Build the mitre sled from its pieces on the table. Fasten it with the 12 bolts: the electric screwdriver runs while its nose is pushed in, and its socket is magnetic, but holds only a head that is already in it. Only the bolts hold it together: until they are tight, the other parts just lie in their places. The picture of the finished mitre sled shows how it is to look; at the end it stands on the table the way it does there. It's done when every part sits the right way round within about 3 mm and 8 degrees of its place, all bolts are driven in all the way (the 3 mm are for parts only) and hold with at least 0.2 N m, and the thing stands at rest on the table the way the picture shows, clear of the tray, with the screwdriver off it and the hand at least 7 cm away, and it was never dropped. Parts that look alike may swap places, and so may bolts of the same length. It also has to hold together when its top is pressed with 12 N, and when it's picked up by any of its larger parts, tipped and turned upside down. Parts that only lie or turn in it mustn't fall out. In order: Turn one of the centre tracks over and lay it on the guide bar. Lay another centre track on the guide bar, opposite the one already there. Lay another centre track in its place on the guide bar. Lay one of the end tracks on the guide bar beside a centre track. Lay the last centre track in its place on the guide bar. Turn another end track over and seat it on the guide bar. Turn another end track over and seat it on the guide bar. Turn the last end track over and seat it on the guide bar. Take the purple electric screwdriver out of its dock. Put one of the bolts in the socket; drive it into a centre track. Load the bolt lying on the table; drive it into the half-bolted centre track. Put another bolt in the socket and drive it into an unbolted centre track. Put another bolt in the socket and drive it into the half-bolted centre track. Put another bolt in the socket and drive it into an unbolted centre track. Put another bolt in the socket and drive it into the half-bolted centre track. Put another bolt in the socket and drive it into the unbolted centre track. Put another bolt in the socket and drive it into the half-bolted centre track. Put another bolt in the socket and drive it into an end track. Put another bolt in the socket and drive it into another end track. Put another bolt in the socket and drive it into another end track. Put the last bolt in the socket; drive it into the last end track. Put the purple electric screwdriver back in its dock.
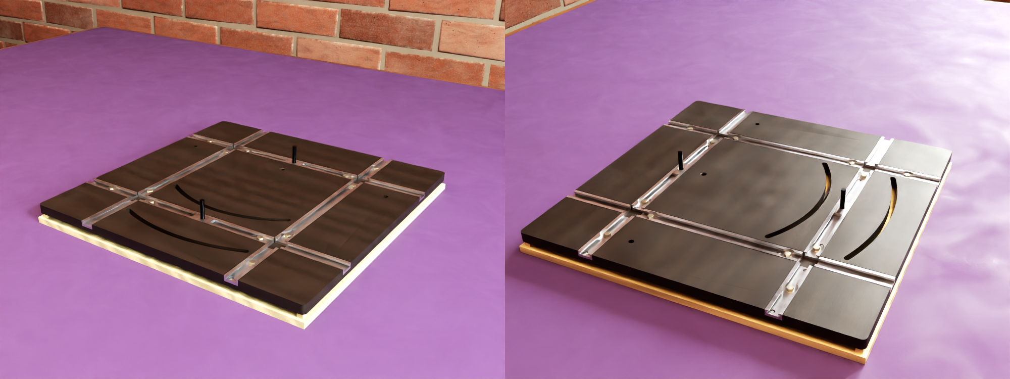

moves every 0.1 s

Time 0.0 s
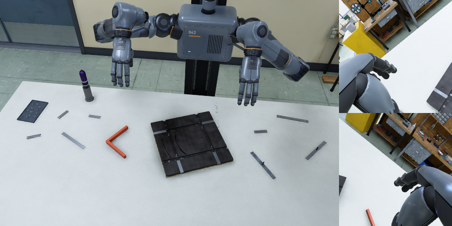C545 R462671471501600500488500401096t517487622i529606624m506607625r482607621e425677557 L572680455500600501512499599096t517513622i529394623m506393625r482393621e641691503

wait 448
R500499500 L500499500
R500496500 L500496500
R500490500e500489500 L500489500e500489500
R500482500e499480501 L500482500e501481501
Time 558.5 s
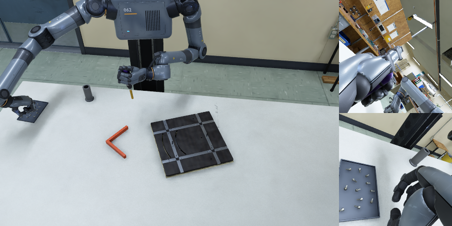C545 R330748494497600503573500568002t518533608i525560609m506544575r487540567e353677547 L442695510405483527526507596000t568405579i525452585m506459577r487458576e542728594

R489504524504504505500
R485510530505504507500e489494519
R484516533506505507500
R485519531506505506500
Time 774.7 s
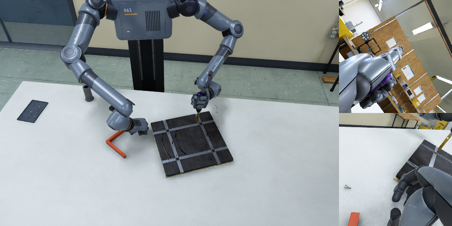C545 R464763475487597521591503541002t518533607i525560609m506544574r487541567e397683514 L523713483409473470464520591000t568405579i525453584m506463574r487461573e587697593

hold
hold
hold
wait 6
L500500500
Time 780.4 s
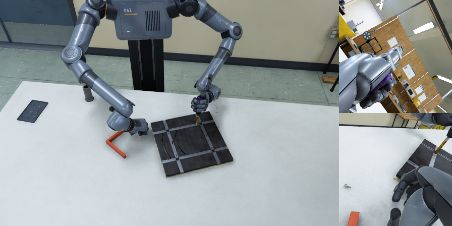C545 R464764475487597521591503541002t518533607i525560609m506544574r487541567e397683514 L523718482409473469464519591000t568405579i525453584m506463574r487461573e585699592

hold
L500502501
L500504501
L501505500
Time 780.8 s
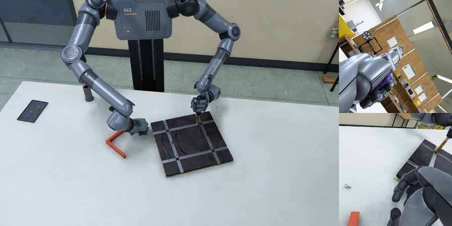C545 R464764475487597521591503541002t518533607i525560609m506544574r487541567e397683514 L523719482409473470464520591000t568406579i525453584m506463574r487461573e584701594

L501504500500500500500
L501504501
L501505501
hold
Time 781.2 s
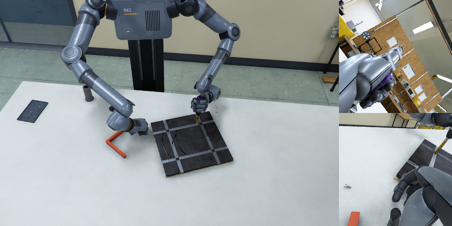C545 R464764475487597521591503541002t518533607i525560609m506544574r487541567e397683514 L523719483408474470464520591000t568406579i525453584m506463574r487461573e583701594

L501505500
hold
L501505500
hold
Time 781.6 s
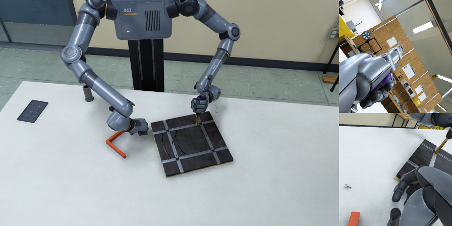C545 R464764475487597521591503541002t518533607i525560609m506544574r487541567e397683514 L523720483408474470464520591000t568406579i525453584m506463574r487461573e583701594

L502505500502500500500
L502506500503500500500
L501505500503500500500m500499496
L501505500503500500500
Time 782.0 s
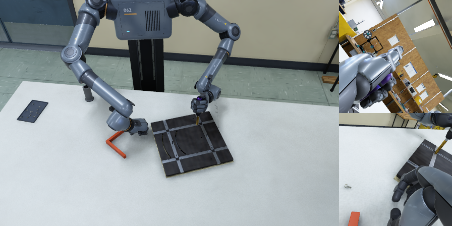C545 R464764475487597521591503541002t518533607i525560609m506544574r487541567e397683514 L523720482408475469465519592000t569406579i525453584m506463574r487461573e584701594

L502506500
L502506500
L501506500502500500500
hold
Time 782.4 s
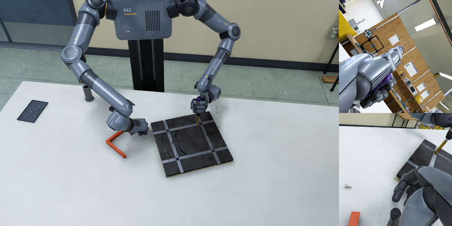C545 R464764475487597521591503541002t518533607i525560609m506544574r487541567e397683514 L522720482408476470465518592000t569406579i525453584m506463574r487461573e584700594

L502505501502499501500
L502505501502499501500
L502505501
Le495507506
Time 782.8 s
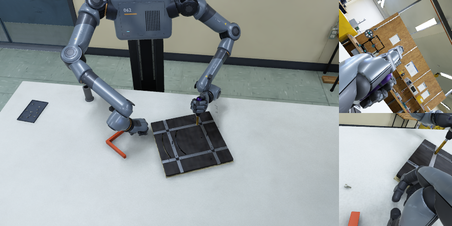C545 R464764475487597521591503541002t518533607i525560609m506544574r487541567e397683514 L523720482408476469465518592000t569406579i525453584m506463574r487461573e584700594

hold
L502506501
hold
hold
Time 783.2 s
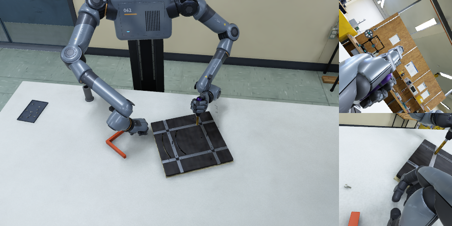C545 R464763475487597521591503541002t518533607i525560609m506544574r487541567e397683514 L523721482408476469465518592000t569406579i525453584m506463574r487461573e583702595

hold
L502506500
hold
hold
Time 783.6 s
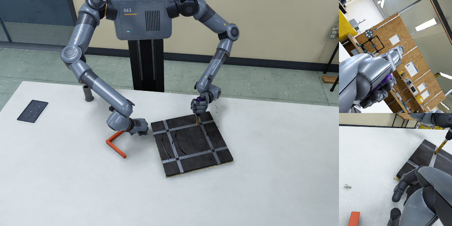C545 R464763475487597521591503541002t518533607i525560609m506544574r487541567e397683514 L523721482408476469465518592000t569406579i525453584m506463574r487461573e583702595

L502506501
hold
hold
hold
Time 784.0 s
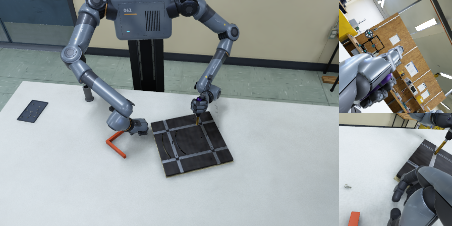C545 R464764475487597521591503541002t518533607i525560609m506544574r487541567e397683514 L523721482408476469465518592000t569406579i525453584m506463574r487461573e583702595

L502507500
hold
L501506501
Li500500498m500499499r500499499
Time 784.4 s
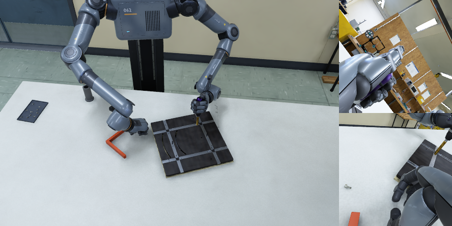C545 R464763475487597521591503541002t518533607i525560609m506544574r487541567e397683514 L523721482408477469464518592000t570407579i525453584m506462574r487461574e582702595

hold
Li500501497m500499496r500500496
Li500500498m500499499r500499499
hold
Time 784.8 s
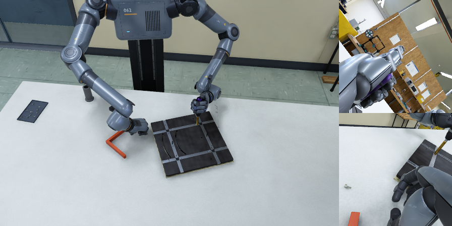C545 R464763475487597521591503541002t518533607i525560609m506544574r487541567e397683514 L523721482408477469465518592000t570407579i525452584m506462575r487460574e583702595

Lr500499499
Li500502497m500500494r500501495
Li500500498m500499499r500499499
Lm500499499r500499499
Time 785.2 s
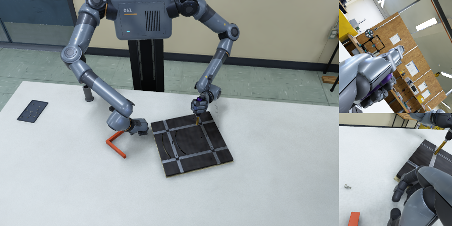C545 R464763475487597521591503541002t518533607i525560609m506544574r487541567e397683514 L523721482408477469465518592000t570407579i525452584m506462575r487460574e583702595

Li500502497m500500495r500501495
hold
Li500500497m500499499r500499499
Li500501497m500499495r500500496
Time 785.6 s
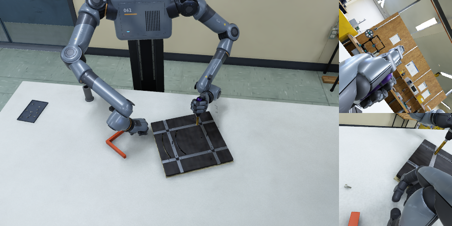C545 R464763475487597521591503541002t518533607i525560609m506544574r487541567e397683514 L523721482408477469465518592000t570407579i525453584m506462575r487461574e583702595

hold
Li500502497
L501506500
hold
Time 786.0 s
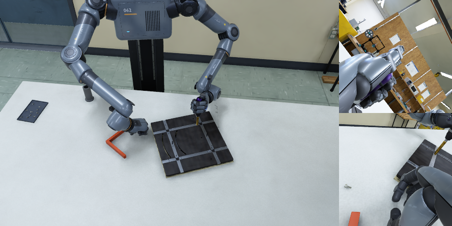C545 R464763475487597521591503541002t518533607i525560609m506544574r487541567e397683514 L523721482408477469465518592000t570407579i525453584m506462574r487461573e583702595

hold
Lm500499496
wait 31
R501499499
R501497499
R499494502
R497491505
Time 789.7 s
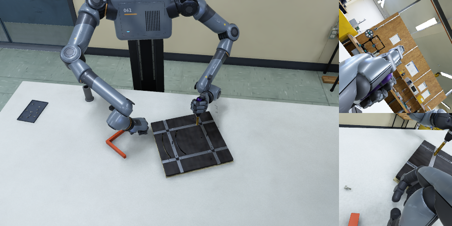C545 R464762476487597521591503541002t518533607i525560609m506544574r487541567e396682514 L523721482408477469465518592000t570407579i525453584m506462574r487461573e583702595

R493491511500501500500
R489492518
R485494524500502500500
R482497529
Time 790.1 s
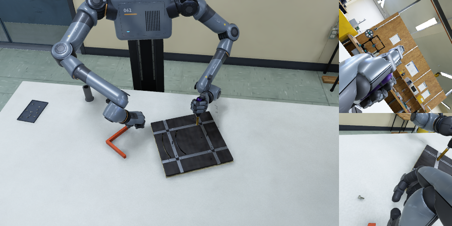C545 R460758483487597521592504539002t518533607i525560609m506544574r487541567e385680518 L523721482408477469465518592000t570407579i525453584m506462574r487461573e583702595

R482502528500502499500e470493514
R485507524
R490509517501501500500
R493511511501501500500
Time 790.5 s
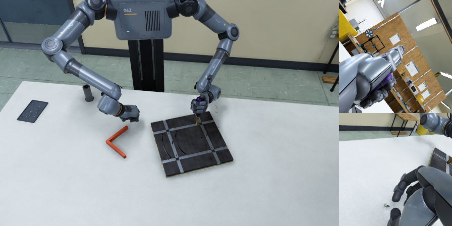C545 R453760494488597521593503537002t518533607i525560609m506544574r487541567e374678523 L523721482408477469465518592000t570407579i525453584m506462574r487461573e583702595

R497509505
R499508501
hold
hold
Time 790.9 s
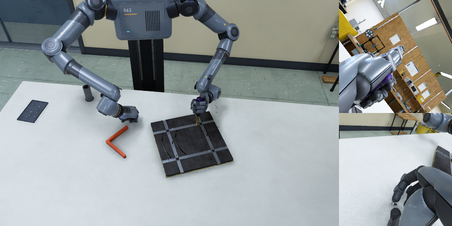C545 R452764495489597521593503536002t518533607i525560609m506544574r487541567e374680524 L523721482408477469465518592000t570407579i525453584m506462574r487461573e583702595

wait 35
R501501500
hold
R502502500500501500500
R504502500
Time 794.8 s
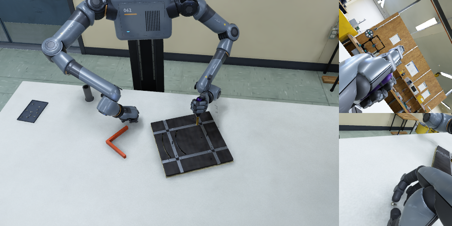C545 R452764495489597521593503536002t518533607i525560609m506544574r487541567e374680524 L523721482408477469465518592000t570407579i525453584m506462574r487461573e583702595

R505502501500502500500
R505502500
R505503500501502501500
R504504499
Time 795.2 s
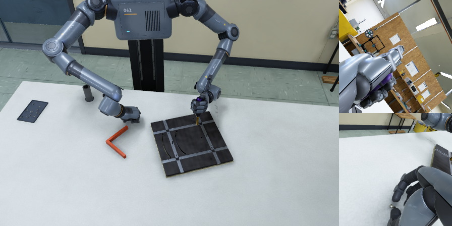C545 R454765496489597522594503533002t518533607i525560609m506544574r487541567e375681524 L523721482408477469465518592000t570407579i525453584m506462574r487461573e583702595

R503504499500501500500
R502504500
R501504500
R501505500
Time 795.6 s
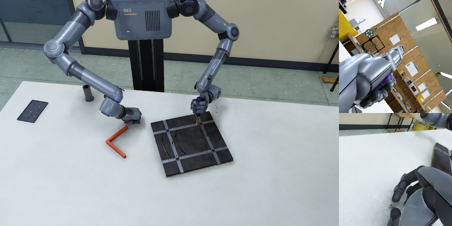C545 R455766496489597522594503533002t518533607i525560609m506544574r487541567e375682524 L523721482408477469465518592000t570407579i525453584m506462574r487461573e583702595

R500505500
R500504499
R500503499
R500500500
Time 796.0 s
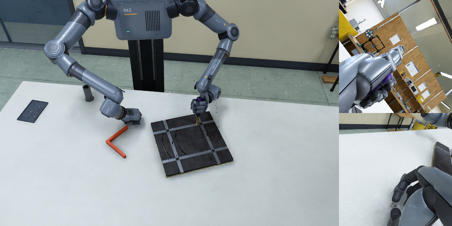C545 R455768496489597522595503533002t518533607i525560609m506544574r487541567e376682524 L523721482408477469465518592000t570407579i525453584m506462574r487461573e583702595

Rt499500501
hold
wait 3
R501501499t500504500i500495500
hold
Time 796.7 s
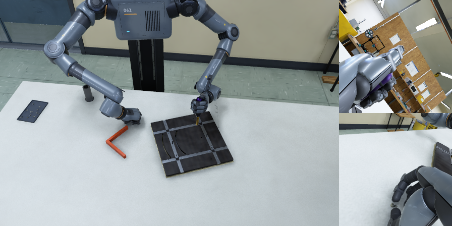C545 R455767496489597522595503533001t517534608i525559609m506544574r487541567e375682524 L523721482408477469465518592000t570407579i525453584m506462574r487461573e583702595

Rt500504500i499495500
Rt500503500i500494499
Rt500503500
Rt500503500
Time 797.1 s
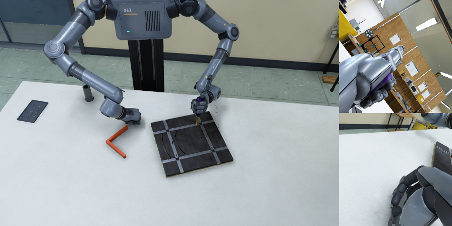C545 R455767496489597522595503533000t517538607i524552609m506544574r487541567e376682524 L523721482408477469465518592000t570407579i525453584m506462574r487461573e583702595

Rt500504500i500501500
Rt500499500i500499500
Rt501501499i500497498m500500499r500500499
Ri500495497m500500497r500500497
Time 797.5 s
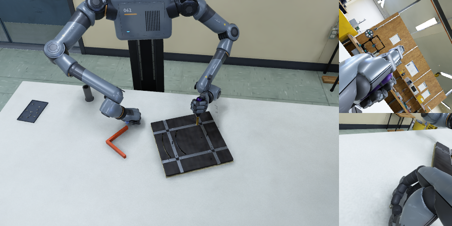C545 R455767496489597522594503533000t517539607i524552609m506544574r487541567e376682524 L523721482408477469465518592000t570407579i525453584m506462574r487461573e583702595

Rt501502499
Rm500500497r500500497
Ri500496498m500500497r500500497
Rm500500497
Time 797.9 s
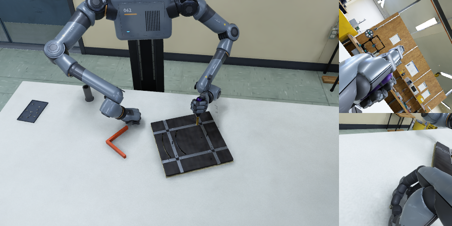C545 R455768496489597522594503533000t518539607i524551609m506544571r487541563e376682524 L523721482408477469465518592000t570407579i525453584m506462574r487461573e583702595

Rr500501498
hold
Rt500503499m500500499
hold
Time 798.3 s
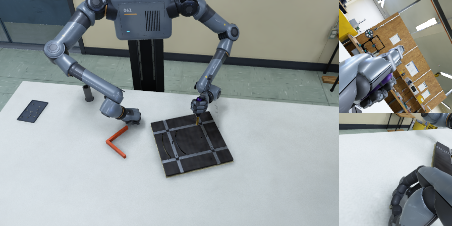C545 R455768496489597522594503533000t517539607i524551609m506544568r487542561e376682524 L523721482408477469465518592000t570407579i525453584m506462574r487461573e583702595

hold
hold
Rt501502499
hold
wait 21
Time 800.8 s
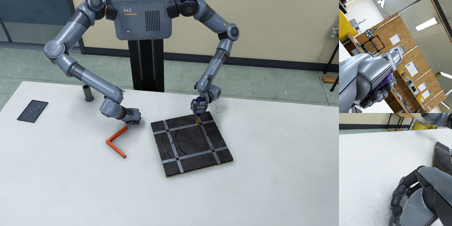C545 R455768496489597522594503533000t517539607i524550609m506544568r487542561e376682524 L523721482408477469465518592000t570407579i525453584m506462574r487461573e583702595

R500498499
R500496499i500496497 L502505501
R501493500500501500500 L501503501
R501491500501502501500 L501501500
